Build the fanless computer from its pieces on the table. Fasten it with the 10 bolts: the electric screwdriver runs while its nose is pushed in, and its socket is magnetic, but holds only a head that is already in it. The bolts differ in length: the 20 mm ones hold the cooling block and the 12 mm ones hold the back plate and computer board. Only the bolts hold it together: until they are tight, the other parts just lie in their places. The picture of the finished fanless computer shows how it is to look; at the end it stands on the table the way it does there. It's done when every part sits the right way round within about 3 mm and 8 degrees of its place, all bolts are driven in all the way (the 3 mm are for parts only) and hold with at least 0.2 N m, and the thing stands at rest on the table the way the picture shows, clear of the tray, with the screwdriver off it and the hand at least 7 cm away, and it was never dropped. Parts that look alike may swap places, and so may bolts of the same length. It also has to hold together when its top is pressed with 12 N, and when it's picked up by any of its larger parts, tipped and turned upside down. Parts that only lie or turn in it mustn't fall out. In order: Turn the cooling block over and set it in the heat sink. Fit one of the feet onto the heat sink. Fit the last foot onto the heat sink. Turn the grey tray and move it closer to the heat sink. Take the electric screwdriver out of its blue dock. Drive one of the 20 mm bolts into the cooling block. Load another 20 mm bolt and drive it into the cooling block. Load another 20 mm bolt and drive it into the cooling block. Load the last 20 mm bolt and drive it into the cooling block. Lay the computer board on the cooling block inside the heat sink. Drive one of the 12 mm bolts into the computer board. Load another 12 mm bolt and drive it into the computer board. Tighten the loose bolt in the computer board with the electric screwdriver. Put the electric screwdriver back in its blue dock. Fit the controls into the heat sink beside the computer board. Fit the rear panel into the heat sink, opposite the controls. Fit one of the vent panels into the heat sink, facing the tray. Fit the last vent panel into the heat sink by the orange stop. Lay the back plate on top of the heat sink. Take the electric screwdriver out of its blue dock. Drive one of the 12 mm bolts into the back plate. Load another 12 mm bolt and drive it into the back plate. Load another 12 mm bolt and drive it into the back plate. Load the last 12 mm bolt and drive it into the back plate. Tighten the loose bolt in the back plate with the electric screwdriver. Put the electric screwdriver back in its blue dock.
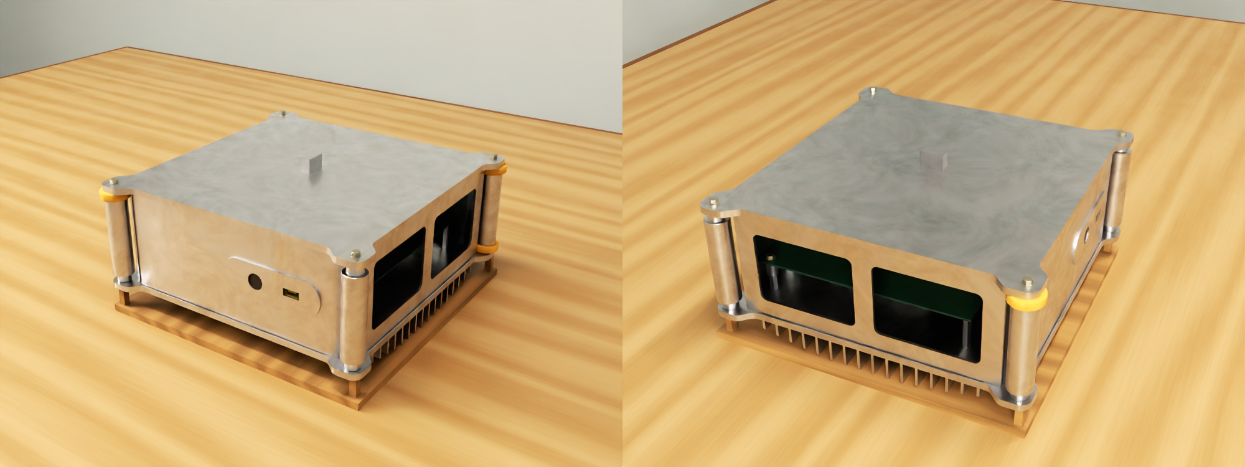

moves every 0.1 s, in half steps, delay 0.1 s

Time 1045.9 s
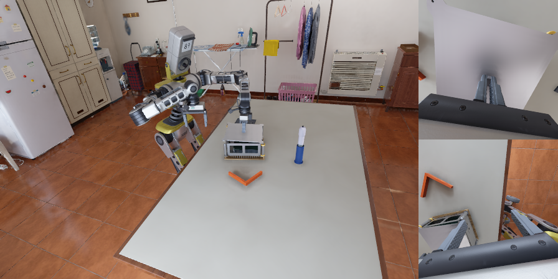C531 R470654542500600500401500514097e405621519 L538688574495600498518503598008e543626647

L498498500
L498500500
L500500500
L500500500
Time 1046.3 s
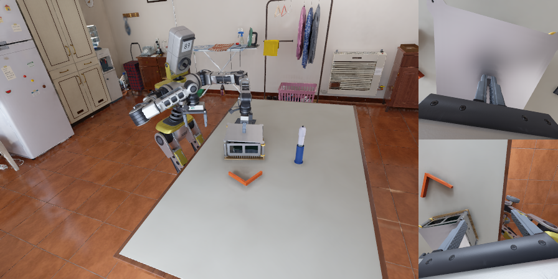C531 R470653542500600500401500514097e405621519 L538688574494600499516502599008e543626647

L500500500
hold
L500498502498500504500
hold
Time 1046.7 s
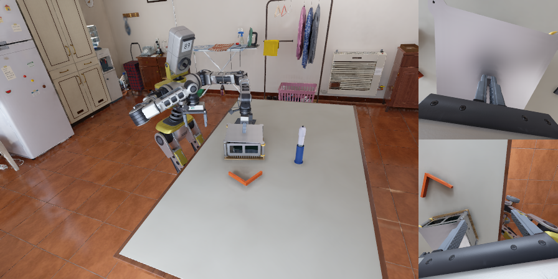C531 R470654542500600500401500514097e405621519 L538689574494600499516502599008e543626646

hold
L500496500500500504500
hold
hold
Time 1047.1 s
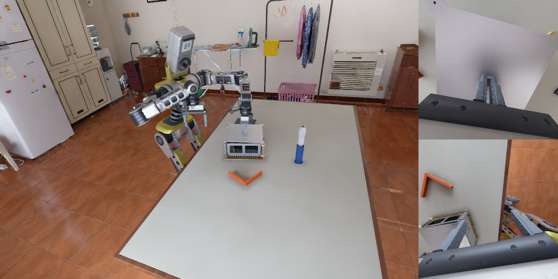C531 R470654542500600500401500514097e405621519 L538689574493600499517502599008e543627647

hold
hold
L502496500
hold
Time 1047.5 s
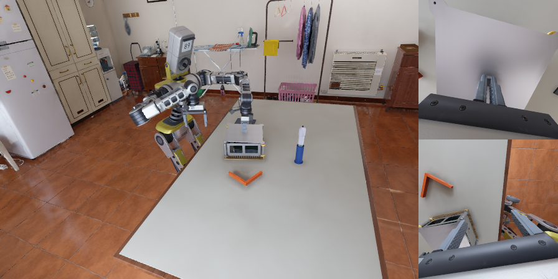C531 R470654542500600500401500514097e405621519 L538689574492600499517502599008e543627646

L502496500
L502496500
hold
L502496500498502502500
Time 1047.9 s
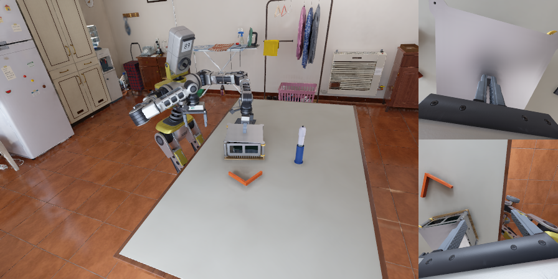C531 R470654542500600500401500514097e405621519 L539689574492600499516502599008e543627647

hold
hold
L502498498
L500498498
L500498498
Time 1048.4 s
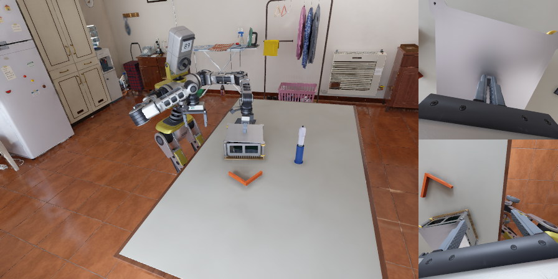C531 R470653542500600500401500514097e405621519 L539689574491600499516502599008e543627646

L498498498500502502500
hold
hold
L498496498
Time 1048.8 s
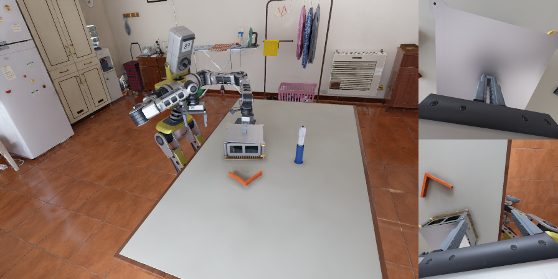C531 R470654542500600500401500514097e405621519 L539689574491600500516502599008e543627646

L498496496498502502500
hold
L500498498
hold
L500498498500500502500
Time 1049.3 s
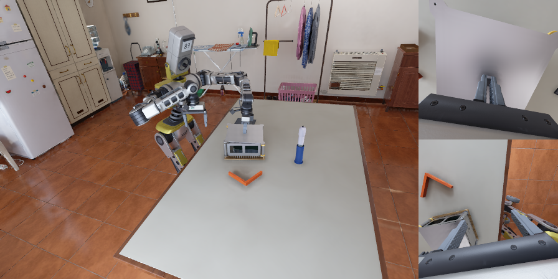C531 R470653542500600500401500514097e405621519 L539689574491600500517502599008e543627646

hold
hold
hold
L500496498
L500496498500500504500
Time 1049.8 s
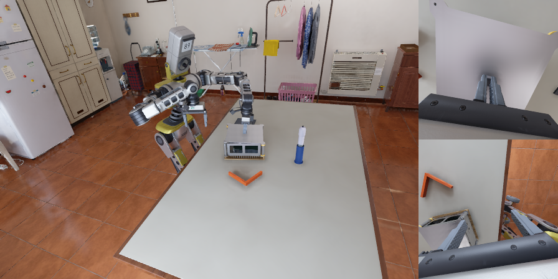C531 R470653542500600500401500514097e405621519 L539689574491600501516501599008e542627645

hold
L500498498
hold
L500498498500500502500
L502498498500498502500
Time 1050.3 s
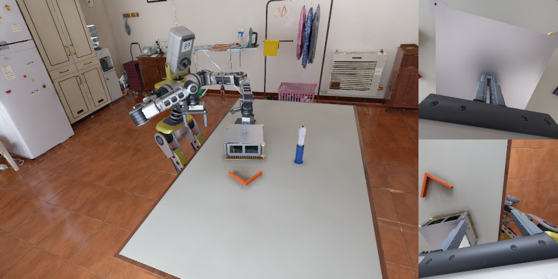C531 R470653542500600500401500514097e405621519 L539689574490599501516500599008e542627645

hold
L502498498500496502500
hold
hold
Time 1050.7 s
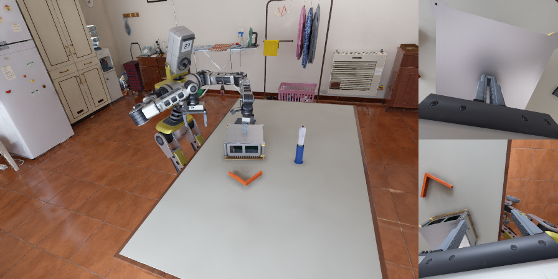C531 R470653542500600500401500514097e405621519 L539689573489599502515500599008e542628644

hold
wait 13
L500496500500500504500
L498494502501502506500
L498496504
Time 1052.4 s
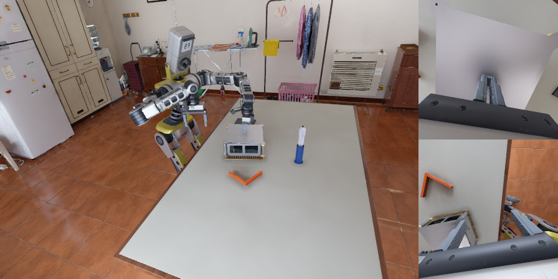C531 R470653542500600500401500514097e405621519 L539689573488599502515500599008e542628644

L496498504500502502500
L496500502500502500500
L498500500500500500500
L500500500500498500500
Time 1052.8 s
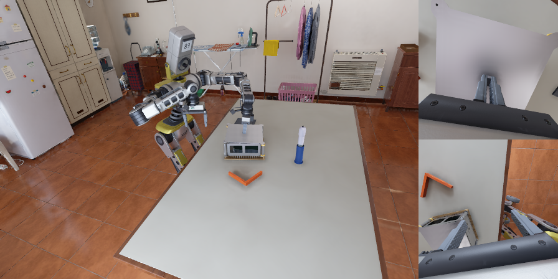C531 R470653542500600500401500514097e405621519 L538689574488599502516500599008e542628645

L498500500500498500500
L498500500500500498500
hold
L500498500500500498500
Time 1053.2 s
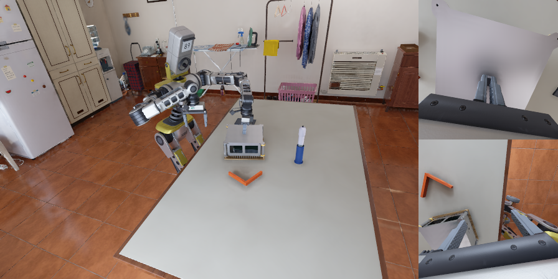C531 R470654542500600500401500514097e405621519 L538690574490600501515500599008e542628645

hold
L500498500500500498500
L500498500500500498500
L500498500500500496500
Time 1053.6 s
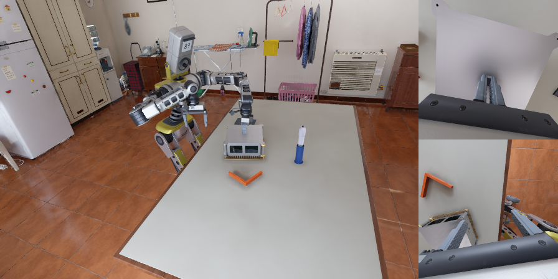C531 R470653542500600500401500514097e405621519 L538690574491600501515500599008e542628645

hold
L500500500500500496500
hold
hold
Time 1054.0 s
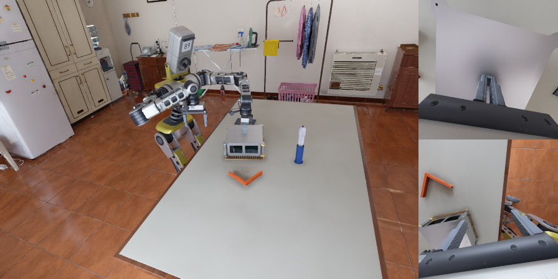C531 R470653542500600500401500514097e405621519 L538690574493600501515500599008e542627645

hold
hold
hold
hold
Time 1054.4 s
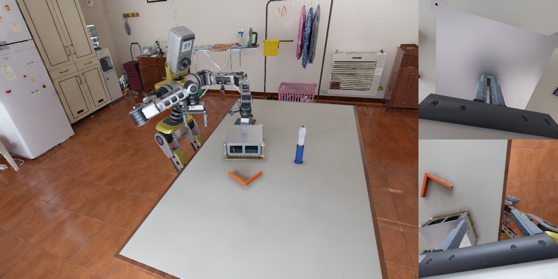C531 R470654542500600500401500514097e405621519 L538690574493600501515500599008e542627645

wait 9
L502500502
L502500502500502498500
hold
hold
L502500498500500498500
L501500494500498498500
hold
L500498496
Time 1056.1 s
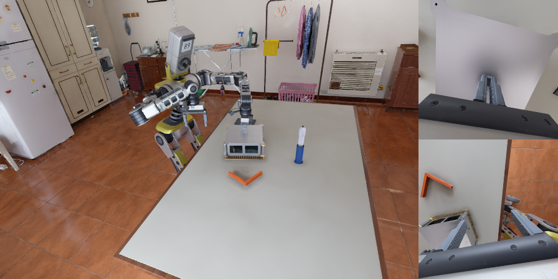C531 R470653542500600500401500514097e405621519 L538690574494600501515500599008e542627645

L500498500
L500496502498502500500
L500496504
L500496502500502500500
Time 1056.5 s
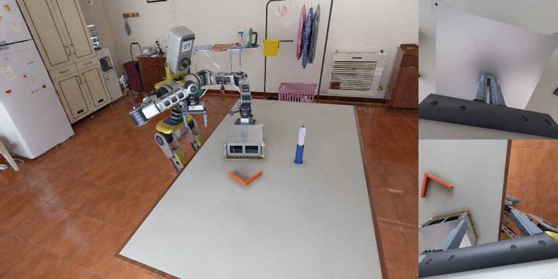C531 R470654542500600500401500514097e405621519 L538690574494600501516500599008e542627645

L500498498500500500500
L500498496500498500500
hold
hold
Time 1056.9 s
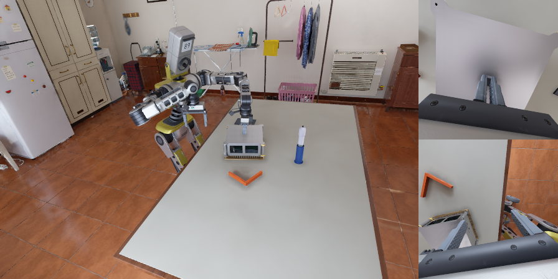C531 R470653542500600500401500514097e405621519 L538690574494600501515500599008e542627645

hold
L498498502
L498498502500500500500
hold
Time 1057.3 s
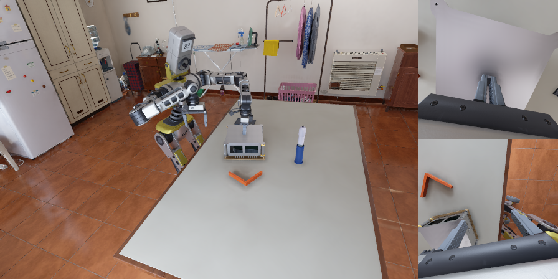C531 R470654542500600500401500514097e405621519 L538690574494600501515500599008e542627645

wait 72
L500496500
L500498500500500500515
L500498500500500500504
hold
L500500500500500500494
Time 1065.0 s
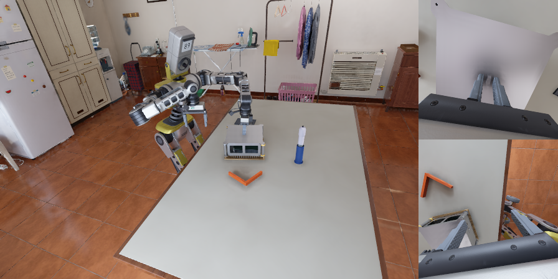C531 R470653542500600500401500514097e405621519 L538690574494600501515500599021e542627645

L500500500500500500510
hold
L500498502500500500504
L500492502
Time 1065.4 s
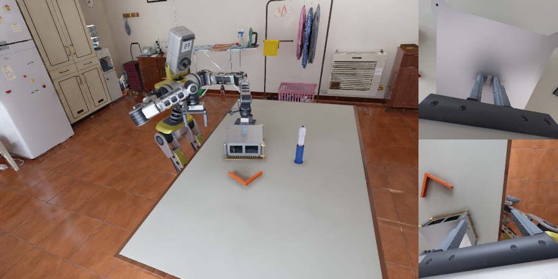C531 R470653542500600500401500514097e405621519 L538690574494600501515500599022e542627645

L502484500
L502472500
L500462500
L500452500
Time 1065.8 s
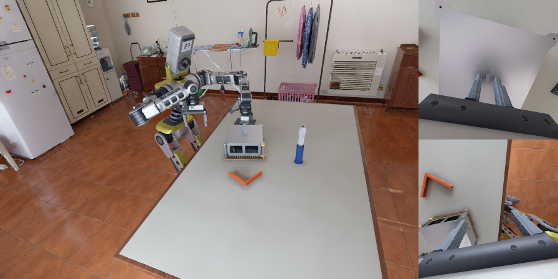C531 R470654542500600500401500514097e405621519 L538686574494600501515500599026e543625645

L502444498
L500450500
L498462500
L498480500
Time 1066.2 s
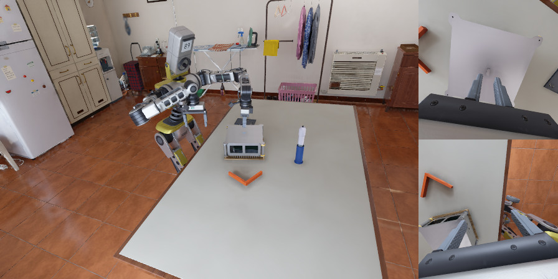C531 R470653542500600500401500514097e405621519 L538676574494600501515500599026e542620646

hold
hold
hold
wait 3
B500500502
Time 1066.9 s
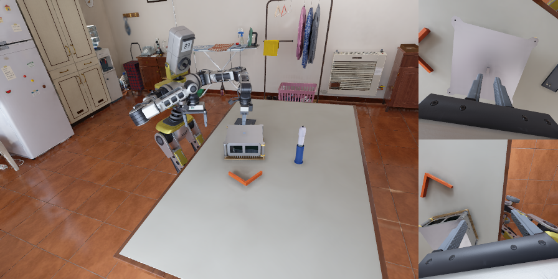C531 R470653542500600500401500514097e405621519 L538673574494600501515500599026e542619645

R504500502 L502500504 B500500507
R511500505500498500500 L509500513500498500500 B499500515
R519500508500494500500 L514500521500494500500 B499500524
R525500510500492500500 L517500527500492500500 B499500533
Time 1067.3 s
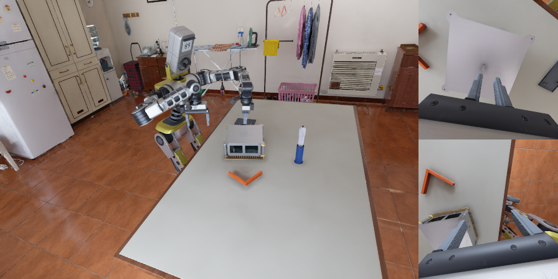C531 R474654544500600500400500510097e409621518 L541673579494600501511500599026e542619649

R527500512500492500500 L517500531500492500500e509492529 B498500541
R527500514500492500500 L517500531500492500500 B498500548
R523498514500494500500 L513498529500494500500 B498500555
R521498514500494500500 L511498527500494502500 B498500561
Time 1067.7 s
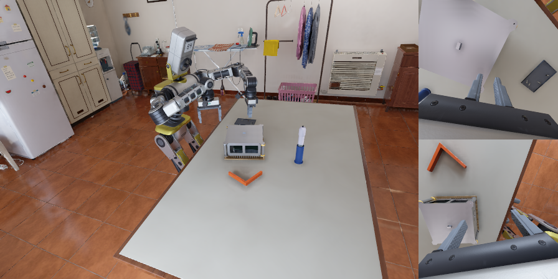C531 R492653554500600500400500491097e430621518 L551673601494600499492500600026e542618669

R519502514500494500500 L508500525500494502500 B497500567
R515500515500494498500 L506500524500494500500 B497500571
R513500513500494498500 L504500522500494500500 B497500575
R511500511500496500500 L502500518500496500500 B497499579
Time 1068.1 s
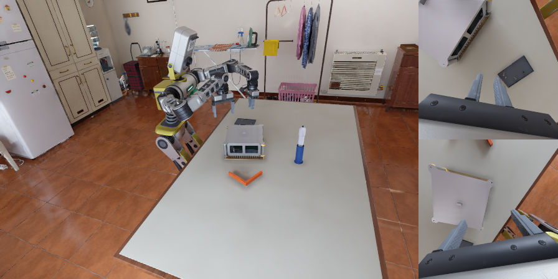C531 R511653572500600500406500467097e458621523 L557673632494600498468500595026e534618696

R509500511500496500500 L501500516500496500500 B496499581
R505500510 L499498512 B496500582
R503500506 L499498510 B497500583
R502500504 L499500506 B497500583
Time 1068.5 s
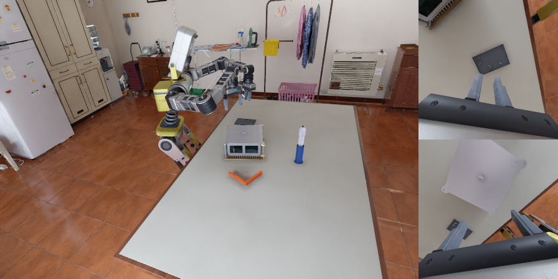C531 R526653596500600500418500443097e487620535 L554673666495600496444500583026e516618723

B497500581
R498500496 L500500496 B497500578
R497500492 L503500492 B497499575
R497500490500502500500 L505500487500502500500 B497499571
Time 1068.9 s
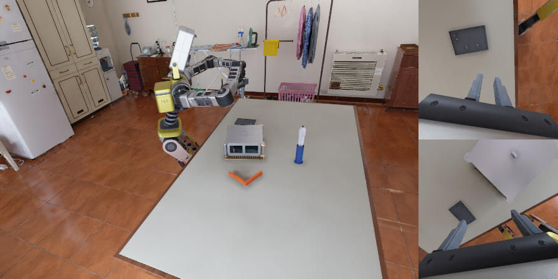C531 R534654621500600500434500425097e511620553 L544673696496600495426500567026e493618742

R497500488500504500500 L507500485500504500500 B497500565
R497500486500504500500 L509500485500504500500 B498500560
R498500482500504500500 L510500483502504500500 B498500554
R500500478500506500500 L512500479502506500500 B498500547
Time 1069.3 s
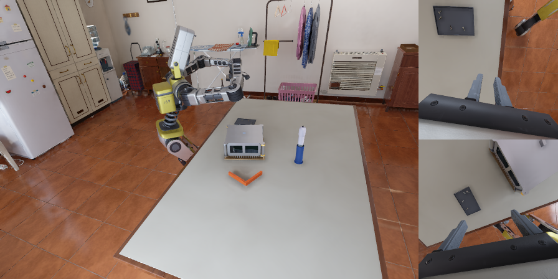C531 R536654639500600500448500415097e526621569 L533673714497600494415500553026e473618750

R498500476500506500500 L514500477500506500500 B498500539
R498500474500506500500 L516500474500506500500 B499500531
R499500472500508500500 L518500474500508500500 B499500523
R501500472500508500500 L519500472500508500500 B500500514
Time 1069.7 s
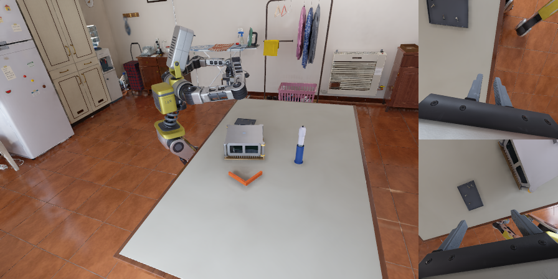C531 R535654645500600500453500412097e533621576 L528673720497600495412500548026e464619751

R499500470500508500500 L519500472500508500500
R501500472500506500500 L519500472500508500500
R500500478500506500500 L514500479
R499500488 L507500487500502500500
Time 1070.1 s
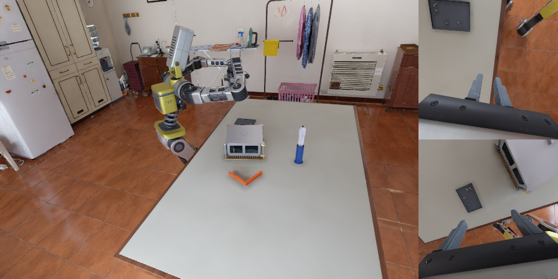C531 R535654641500600500450500413097e532622573 L531673716497600494414500552026e466619747

R500500496 L504500496
hold
hold
R500500498 L500500500
hold
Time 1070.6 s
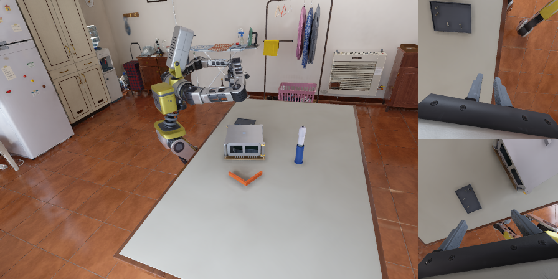C531 R535654640500600500449500414097e532622572 L532673715497600494415500552026e467619746

hold
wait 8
R505500491500500498503
R518502474498500496500e488492477
R534502453495500494492
